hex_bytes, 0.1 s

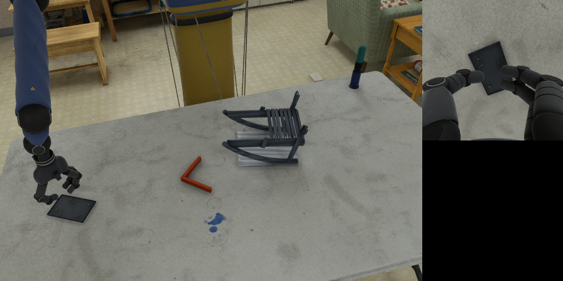R -596 963 841, -7 99 7, 66 -1 75, 30, tips 0 -27 159, 15 25 160, -15 25 160. Base. Camera 1038, -5 66 75, 100 7 0

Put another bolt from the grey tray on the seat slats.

82678F84D800800800CD6800800800800800800800800800800800800
